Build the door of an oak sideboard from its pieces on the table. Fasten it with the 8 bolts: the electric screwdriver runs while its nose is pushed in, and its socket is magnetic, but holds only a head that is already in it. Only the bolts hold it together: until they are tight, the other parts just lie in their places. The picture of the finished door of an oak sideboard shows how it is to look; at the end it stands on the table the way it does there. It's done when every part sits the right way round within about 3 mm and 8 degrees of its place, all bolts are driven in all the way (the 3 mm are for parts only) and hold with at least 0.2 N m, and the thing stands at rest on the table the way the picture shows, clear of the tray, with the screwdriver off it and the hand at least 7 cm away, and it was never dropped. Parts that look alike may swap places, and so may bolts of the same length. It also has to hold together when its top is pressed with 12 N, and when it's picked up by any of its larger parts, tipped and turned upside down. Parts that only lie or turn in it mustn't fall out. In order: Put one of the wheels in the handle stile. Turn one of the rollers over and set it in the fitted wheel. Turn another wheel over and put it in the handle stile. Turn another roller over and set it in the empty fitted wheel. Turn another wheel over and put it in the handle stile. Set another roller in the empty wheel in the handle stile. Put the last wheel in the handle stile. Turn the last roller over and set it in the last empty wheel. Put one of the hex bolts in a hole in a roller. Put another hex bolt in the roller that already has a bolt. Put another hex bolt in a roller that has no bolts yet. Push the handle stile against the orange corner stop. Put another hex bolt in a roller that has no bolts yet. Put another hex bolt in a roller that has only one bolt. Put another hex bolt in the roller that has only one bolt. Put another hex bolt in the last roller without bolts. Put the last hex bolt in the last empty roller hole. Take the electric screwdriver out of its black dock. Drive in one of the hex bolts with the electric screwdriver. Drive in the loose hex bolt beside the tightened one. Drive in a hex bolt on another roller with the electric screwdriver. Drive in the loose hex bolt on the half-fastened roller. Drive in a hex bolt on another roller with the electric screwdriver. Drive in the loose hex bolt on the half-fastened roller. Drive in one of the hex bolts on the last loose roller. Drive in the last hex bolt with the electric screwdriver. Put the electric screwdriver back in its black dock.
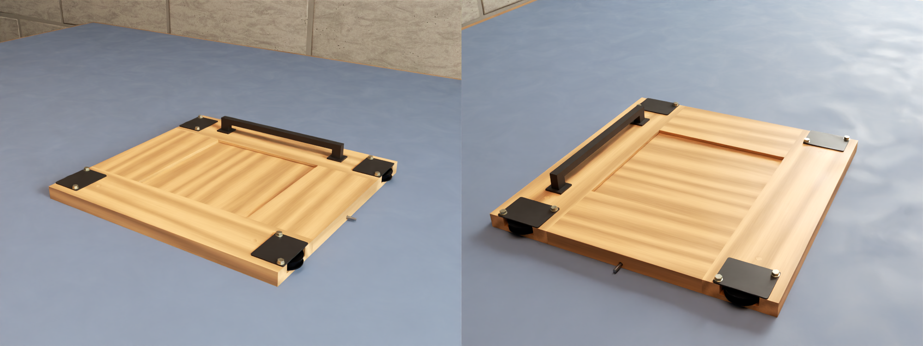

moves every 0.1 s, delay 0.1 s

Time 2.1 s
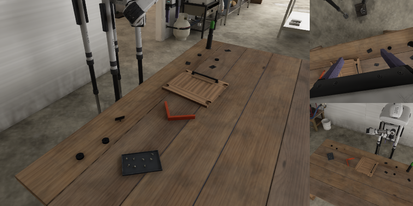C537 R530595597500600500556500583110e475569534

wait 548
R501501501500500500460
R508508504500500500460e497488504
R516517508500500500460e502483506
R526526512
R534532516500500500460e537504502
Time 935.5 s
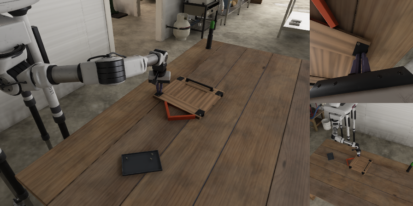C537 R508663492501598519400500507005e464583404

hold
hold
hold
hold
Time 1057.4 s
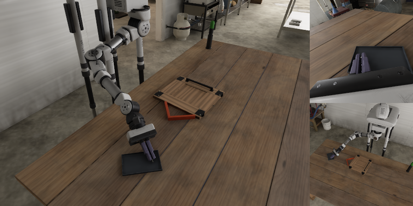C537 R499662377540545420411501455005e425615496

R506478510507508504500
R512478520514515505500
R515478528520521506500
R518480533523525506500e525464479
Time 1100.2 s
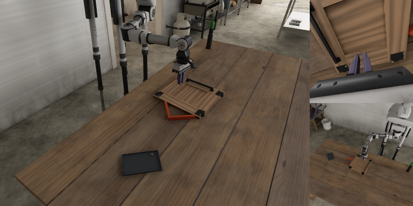C537 R537655499500600500434500425011e463601549

B511462500
B512459500
B512457500
B512456500
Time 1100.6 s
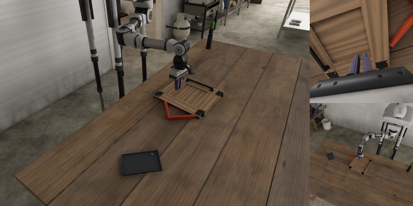C537 R531655483500600500434500425011e457601533

B513455500
B514454500
B514453500
B513453500
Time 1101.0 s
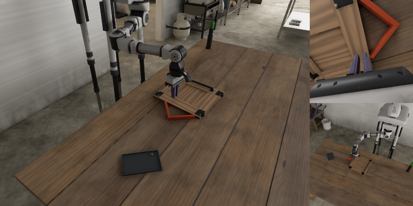C537 R525655464500600500434500425011e451601514

B513452500
B514452500
B514452500
B514453500
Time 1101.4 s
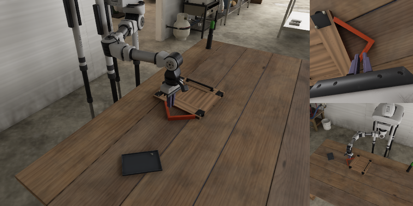C537 R519655445500600500434500425011e445601495

B513453500
B513454500
B513455500
B513456500
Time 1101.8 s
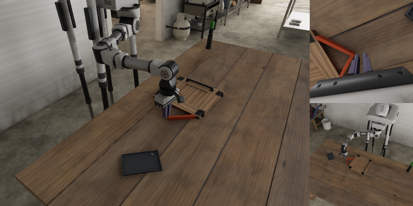C537 R513655426500600500434500425011e439601476

B512458500
B512459500
B511461500
B510464500
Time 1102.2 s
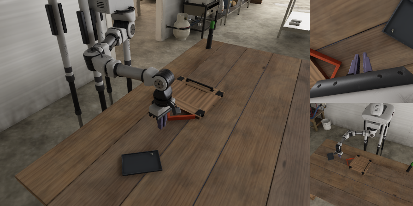C537 R507655409500600500434500425011e433601459

B510466500
R500499500 B509469500
B508471500
B507474500
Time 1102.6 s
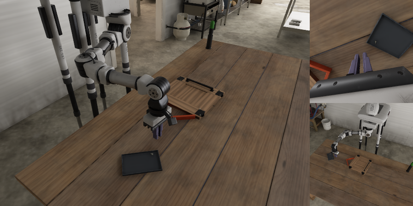C537 R503655395500600500434500425011e429601446

B507476500
B506480500
B505483500
B504486500
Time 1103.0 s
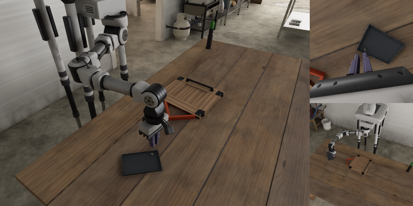C537 R500655386500600500434500425011e426601438

B503489500
B502493500
B501496500
hold
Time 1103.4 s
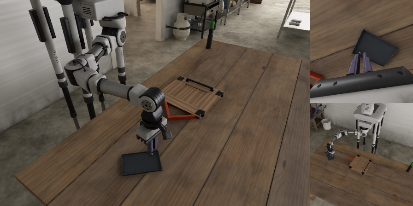C537 R498655382500600500434500425011e425601435

hold
hold
hold
hold
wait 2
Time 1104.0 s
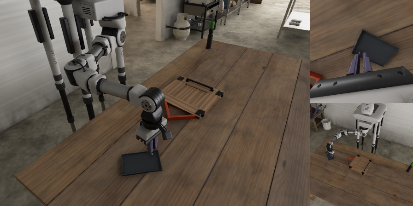C537 R498655382500600500434500425011e425601434

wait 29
R500501500
R501508501
R503517503500501500500
R504522504
R504522504500501500500
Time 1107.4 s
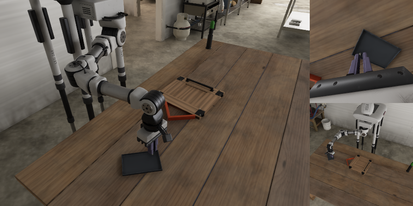C537 R499661383500600500433500426011e425603435

R502517503
R501512502
R500506501
hold
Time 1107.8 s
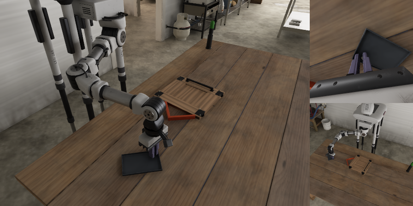C537 R500666384500600500433500426011e425606435

R500500500
R500500500500500500496
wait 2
R500500500500500500504
R500500500500500500504
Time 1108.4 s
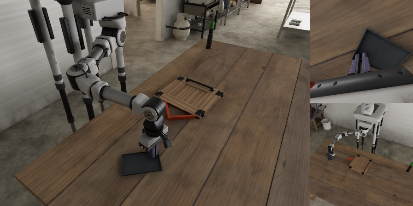C537 R500666384500600500433500426007e425606435

hold
hold
hold
hold
hold
R500500500500500500504
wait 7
R500499500
R500494500500499500500
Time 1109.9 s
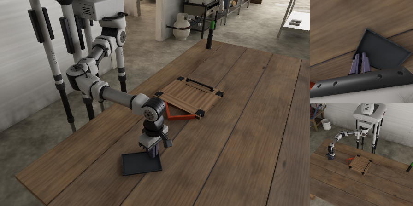C537 R500666384500600500433500426006e425606435

R500489499500497500500
R500491499500490500500
R500496499500482500500
R500500499500473500500
